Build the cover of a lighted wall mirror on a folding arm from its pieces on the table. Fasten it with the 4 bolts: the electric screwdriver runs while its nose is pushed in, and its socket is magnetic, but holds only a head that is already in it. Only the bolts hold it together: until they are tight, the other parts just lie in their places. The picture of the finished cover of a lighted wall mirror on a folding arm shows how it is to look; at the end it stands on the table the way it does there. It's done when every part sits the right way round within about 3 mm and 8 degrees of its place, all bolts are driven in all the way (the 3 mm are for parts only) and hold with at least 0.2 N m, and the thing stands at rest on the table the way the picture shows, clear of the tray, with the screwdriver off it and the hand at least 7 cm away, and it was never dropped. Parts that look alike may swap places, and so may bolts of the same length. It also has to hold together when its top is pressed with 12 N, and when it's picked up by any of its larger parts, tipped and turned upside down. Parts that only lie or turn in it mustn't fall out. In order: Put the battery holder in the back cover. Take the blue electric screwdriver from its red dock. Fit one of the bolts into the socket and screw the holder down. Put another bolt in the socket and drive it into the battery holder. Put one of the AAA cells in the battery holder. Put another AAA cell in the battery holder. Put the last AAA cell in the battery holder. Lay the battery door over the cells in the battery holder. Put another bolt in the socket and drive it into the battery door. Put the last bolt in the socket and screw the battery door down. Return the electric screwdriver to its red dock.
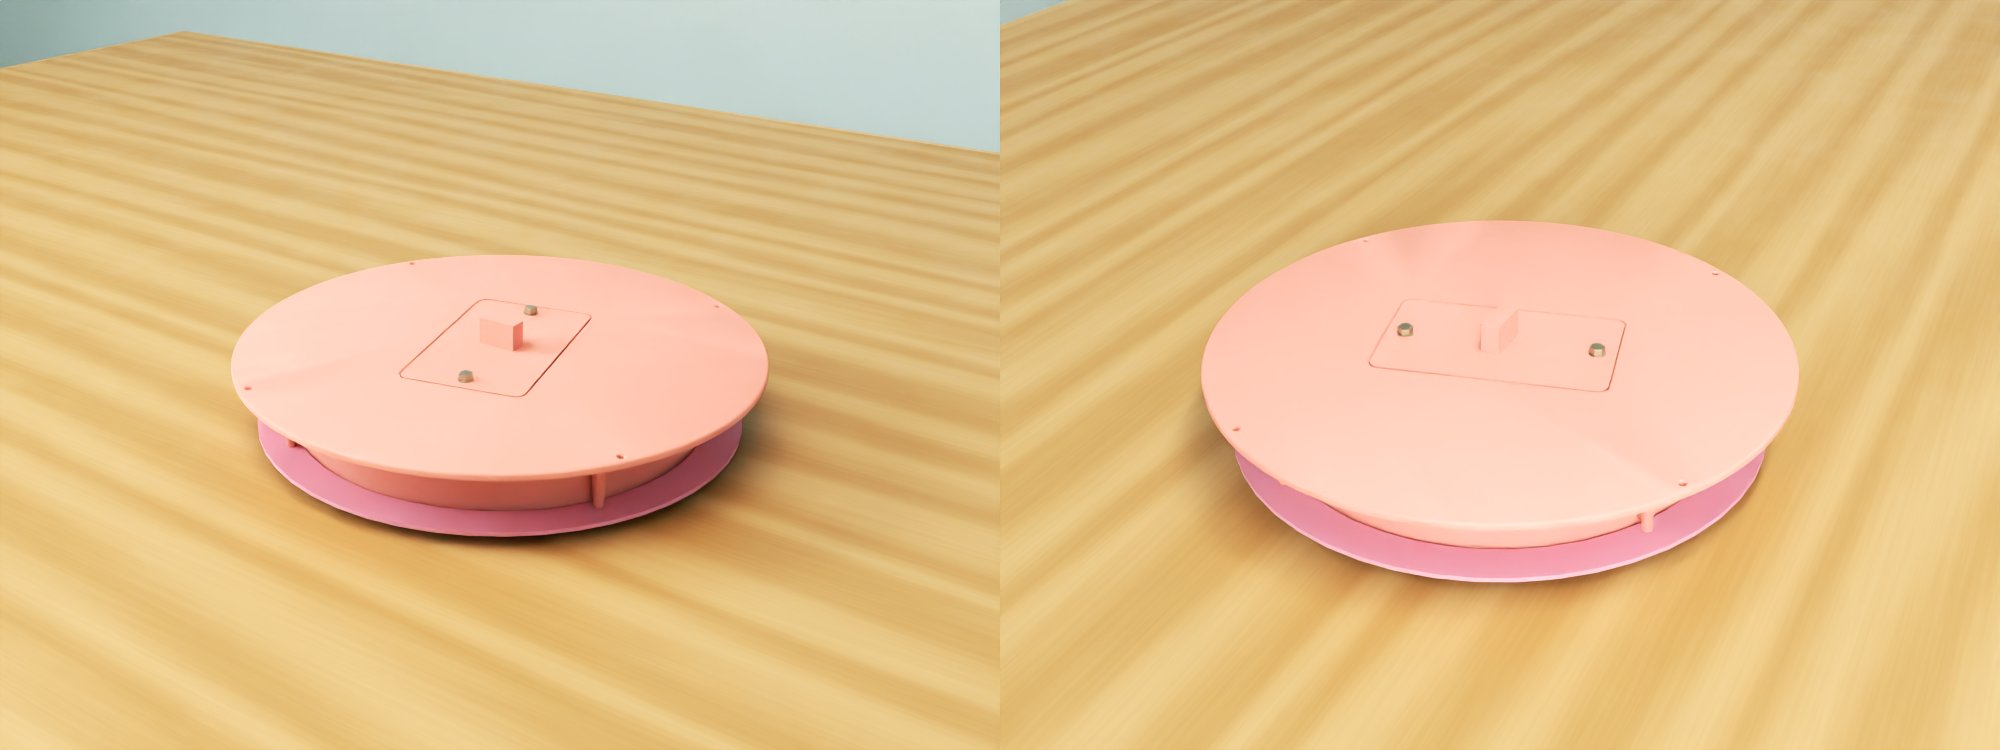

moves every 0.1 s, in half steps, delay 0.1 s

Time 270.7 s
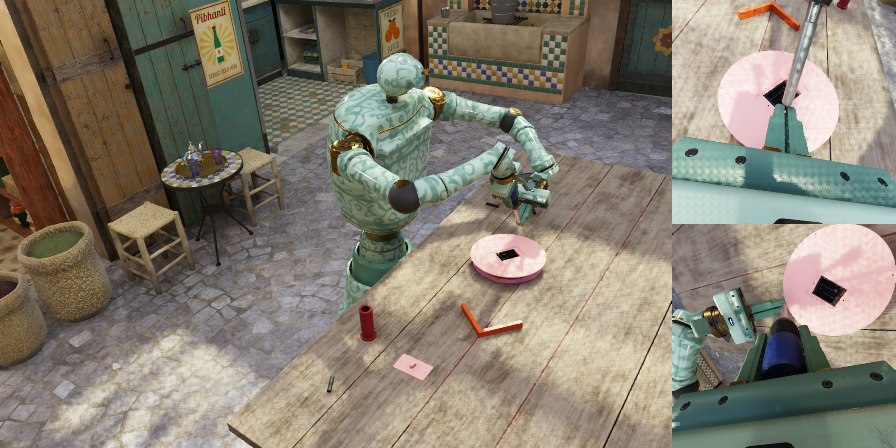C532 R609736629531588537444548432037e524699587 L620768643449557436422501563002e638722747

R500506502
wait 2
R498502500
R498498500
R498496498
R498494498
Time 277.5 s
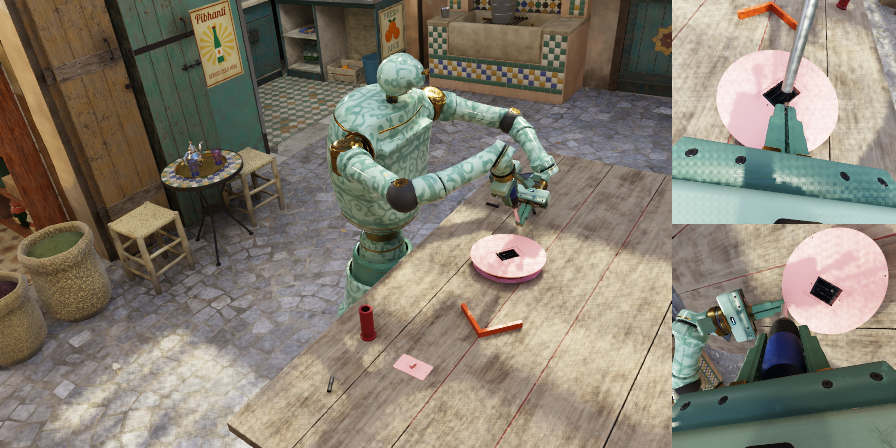C532 R608733627531588536444548432037e523697586 L620769643449557436422501563002e638723748

R498494498 L498496498
L498496498
R500496500 L498496498
L498496500
hold
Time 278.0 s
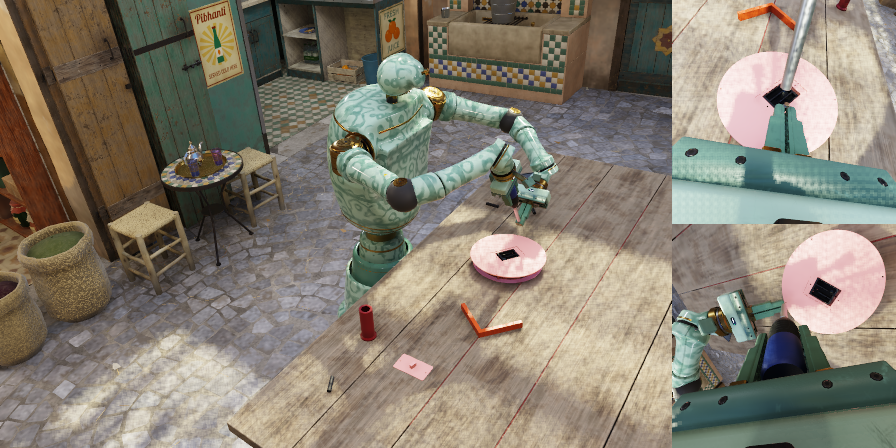C532 R608733626531588536444548432037e523696586 L620768643449557436422501563002e638722748

hold
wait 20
R498498502
R499500506
R498506511
R499508513
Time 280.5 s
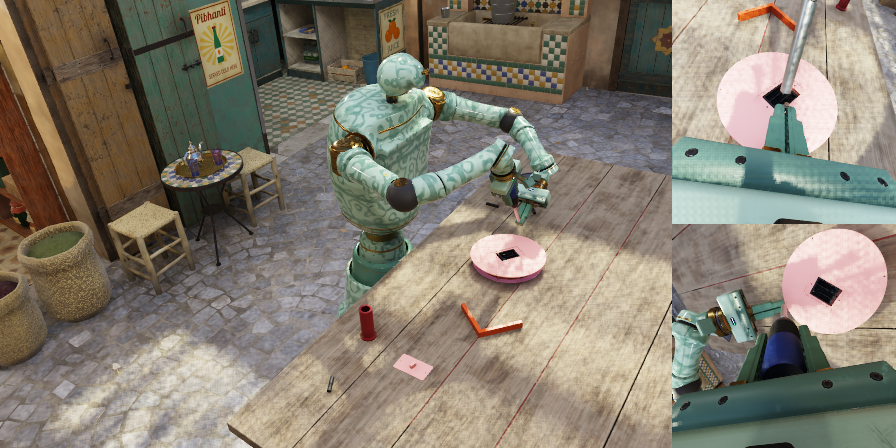C532 R608733627531588536444548432037e523697586 L620768643449557436422501563002e638722748

R498510511
R500506508
R501502506 L498496502
R503500504
hold
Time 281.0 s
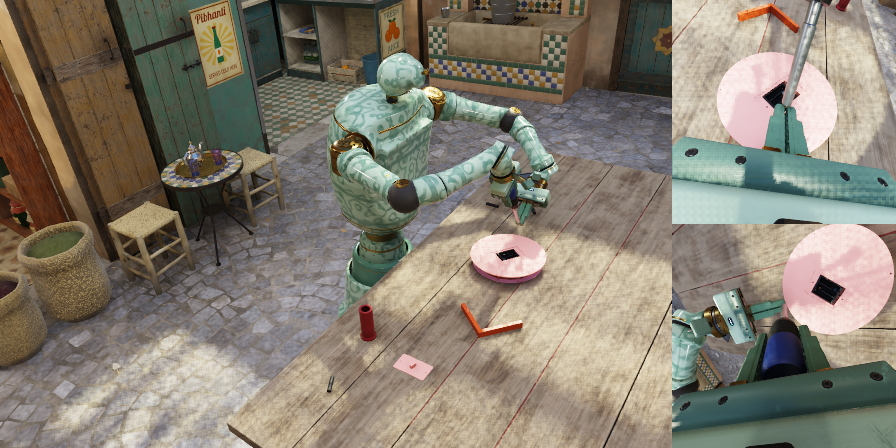C532 R609735629531588536444548432037e524698587 L620767643449557436422501563002e638722748

R498498502
R496500503
R496502501
R500502498
R502502498 L500496498498500500500
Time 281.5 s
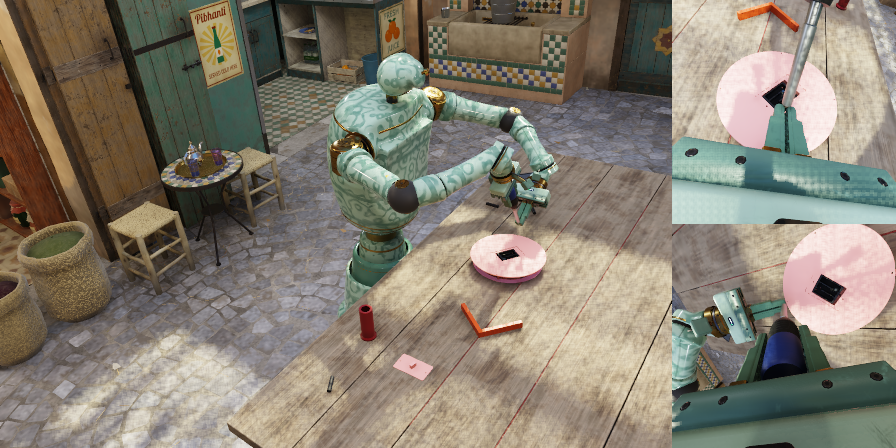C532 R608736630532588537445548432037e524698587 L620768643449557436422501563002e638722748

R504502499
R503502504 L498496500
R503500504
R501500506
R501502506
